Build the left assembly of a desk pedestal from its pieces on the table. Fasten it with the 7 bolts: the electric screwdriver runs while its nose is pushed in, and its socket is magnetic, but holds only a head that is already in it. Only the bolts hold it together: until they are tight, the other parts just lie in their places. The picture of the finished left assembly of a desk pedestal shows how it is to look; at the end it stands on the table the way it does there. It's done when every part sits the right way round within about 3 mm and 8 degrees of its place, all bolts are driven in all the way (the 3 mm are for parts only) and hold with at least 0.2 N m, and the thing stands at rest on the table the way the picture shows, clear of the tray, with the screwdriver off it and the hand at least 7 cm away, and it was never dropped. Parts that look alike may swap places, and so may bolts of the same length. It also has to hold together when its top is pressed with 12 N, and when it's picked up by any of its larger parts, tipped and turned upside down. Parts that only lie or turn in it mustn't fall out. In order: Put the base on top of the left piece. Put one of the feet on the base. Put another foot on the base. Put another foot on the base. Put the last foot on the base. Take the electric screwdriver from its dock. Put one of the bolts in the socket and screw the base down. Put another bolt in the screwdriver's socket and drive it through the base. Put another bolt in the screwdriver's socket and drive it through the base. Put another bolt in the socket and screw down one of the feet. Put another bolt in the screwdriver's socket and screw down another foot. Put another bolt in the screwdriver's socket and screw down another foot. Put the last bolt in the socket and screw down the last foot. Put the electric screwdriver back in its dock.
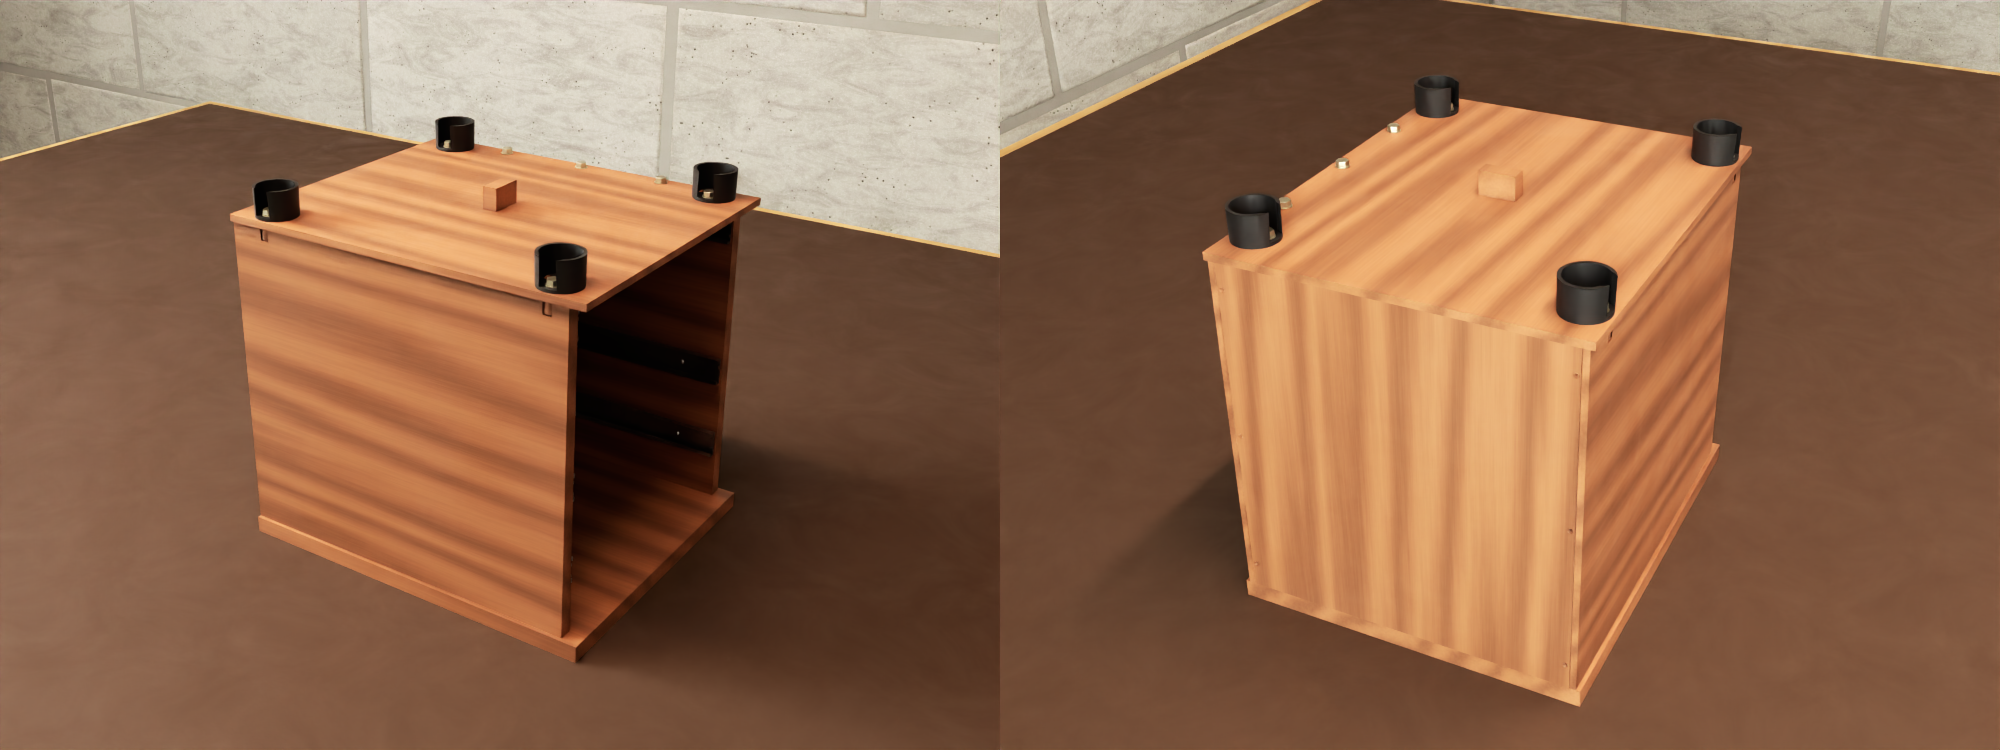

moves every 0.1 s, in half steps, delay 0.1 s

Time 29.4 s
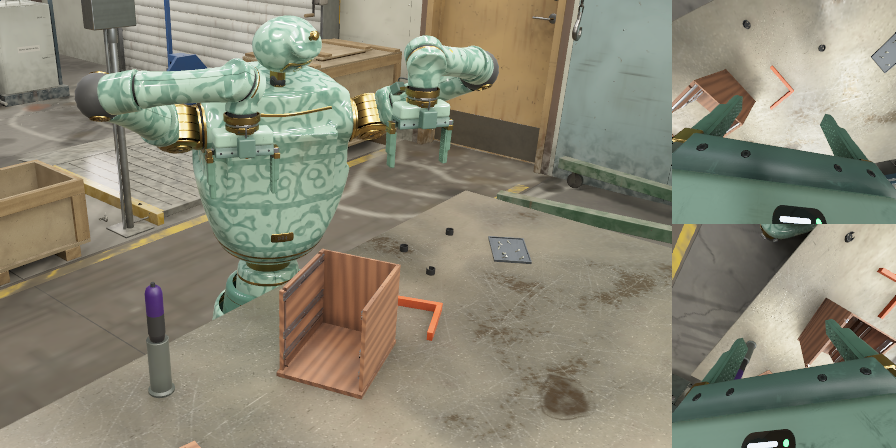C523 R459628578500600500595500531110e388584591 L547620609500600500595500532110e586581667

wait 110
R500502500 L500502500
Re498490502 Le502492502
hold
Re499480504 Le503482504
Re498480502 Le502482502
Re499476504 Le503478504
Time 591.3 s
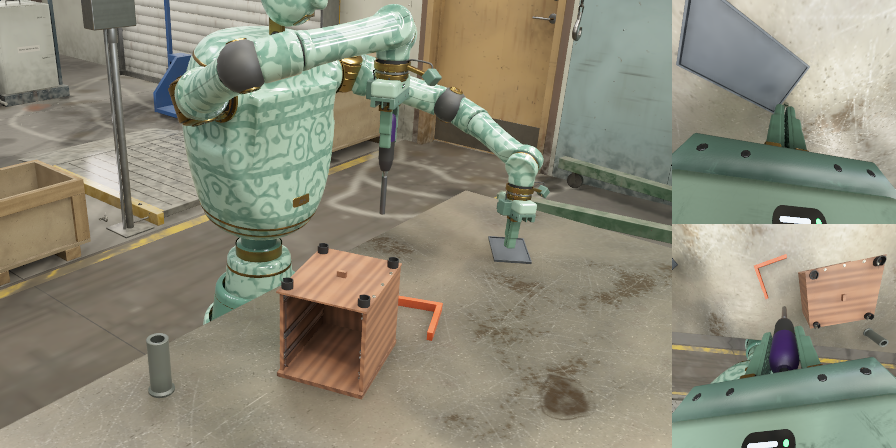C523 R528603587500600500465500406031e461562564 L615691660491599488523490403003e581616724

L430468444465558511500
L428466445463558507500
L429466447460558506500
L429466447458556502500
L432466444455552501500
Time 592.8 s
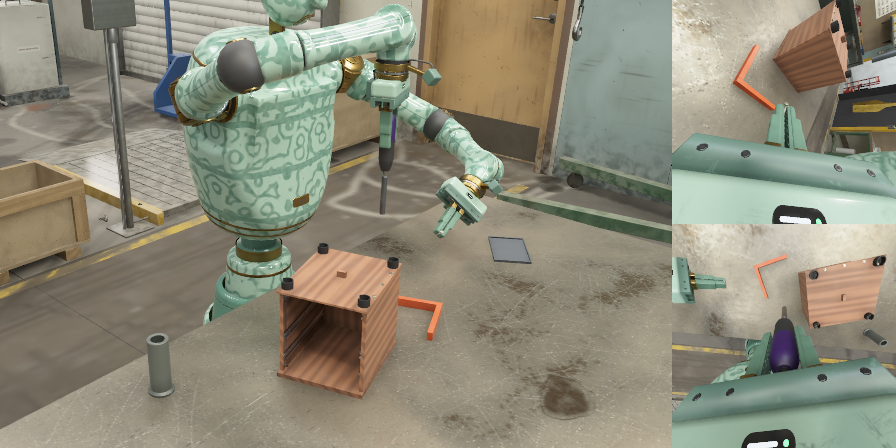C523 R528603586500600500465500406031e461562564 L562664616444548433425436516003e574630724

L435462449439522479500
L438460451437520478500
L435460449437516478500
L435462447439512477500
L437468447447508480500
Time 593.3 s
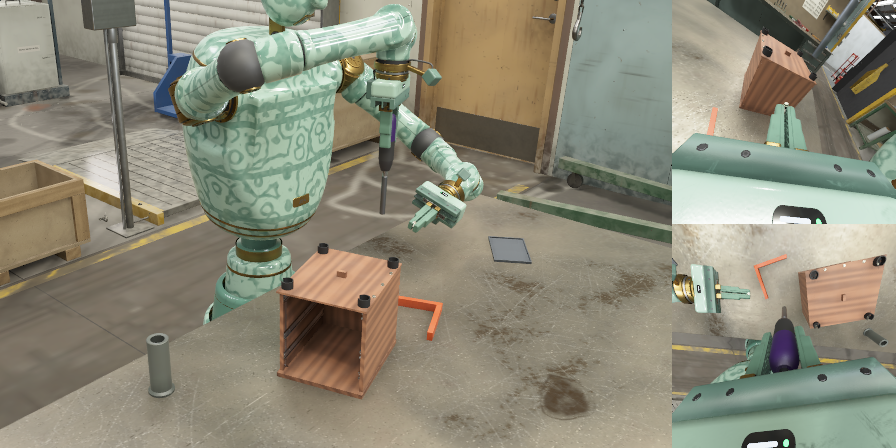C523 R529603587500600500465500406031e461562564 L545654603438519424422473557003e567642717

L443476450458506484500
L453484458473504489500
L463492466485500495500
L475496476
L485500485
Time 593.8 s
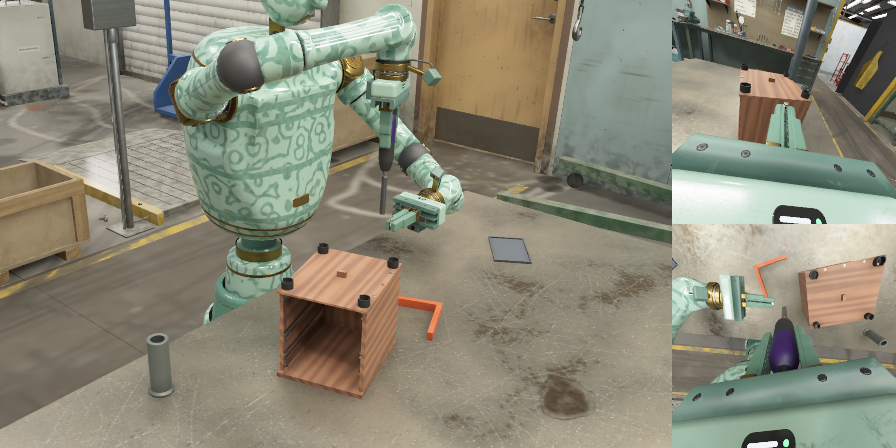C523 R528603586500600500465500406031e461562564 L532649591436505423423499564003e558649706

L493500493
hold
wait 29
R500498502
R501500504
R503502507
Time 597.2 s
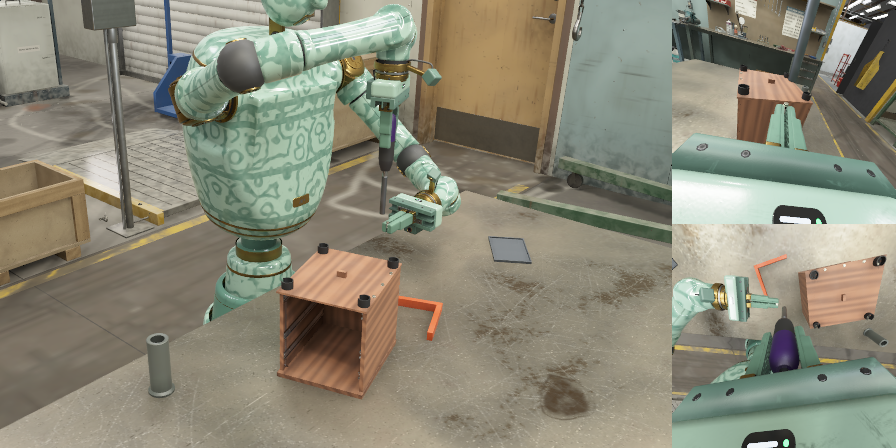C523 R529603587500600500465500406031e461562564 L531649590436505423423499564003e557650704

R508506511
R511510512
R511514514
R509514513
R506512509
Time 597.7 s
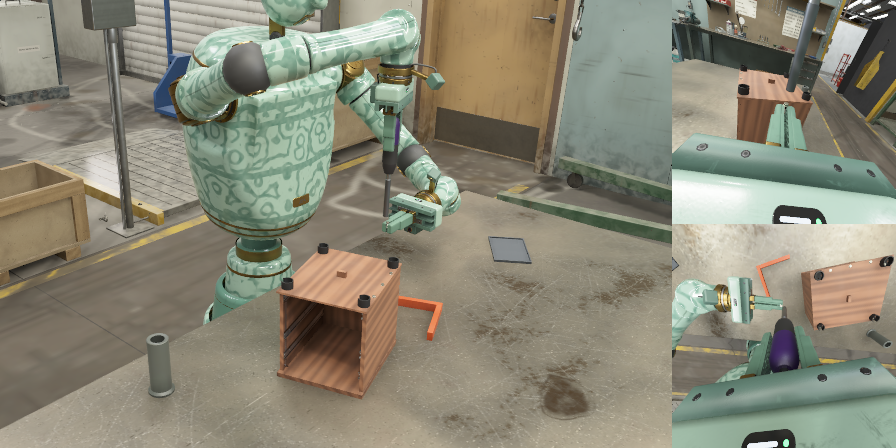C523 R531605589500600500465500406031e464563564 L531649590436505423423499564003e557650704

R503510507
R503510504 L498498500
R500508500
R498508500
R498508500
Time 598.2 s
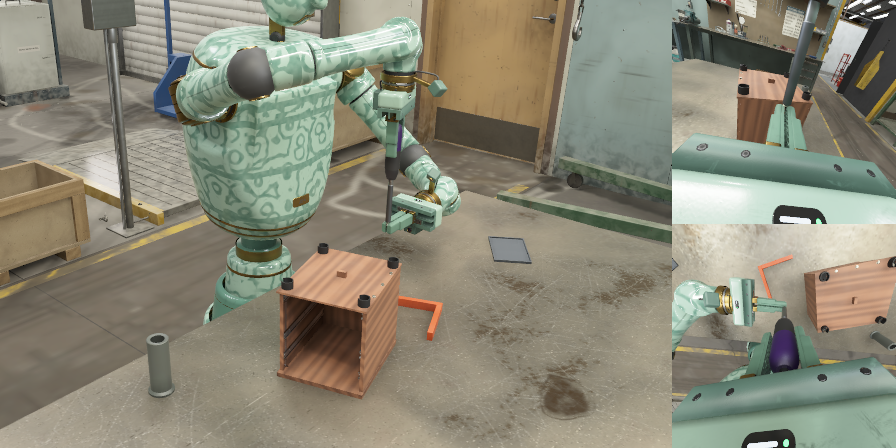C523 R532609590500600500465500406031e466565564 L531650590436505423423499564003e557650704

R498508500 L500496500498502500508
R500510500
L498494500498500500500
R498508502
R498506502
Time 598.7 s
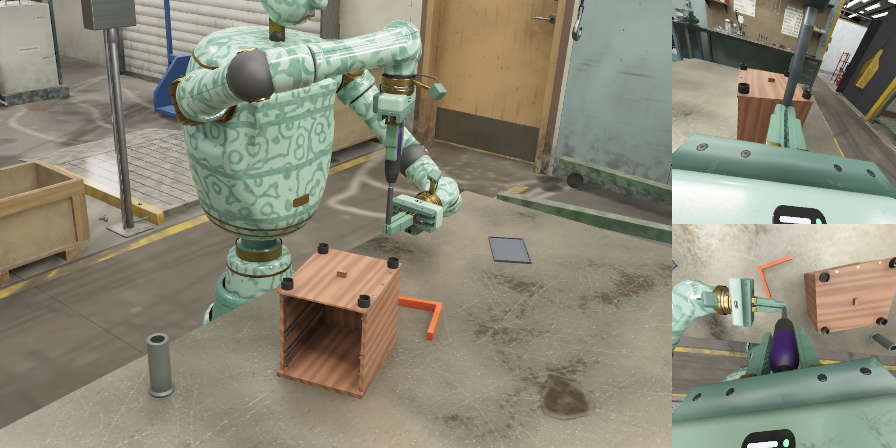C523 R532610590500600500466500406031e466566564 L531650589436506423423499564003e557650704

hold
hold
hold
R498500502 L498496500500500500500
R498498502 L500494502
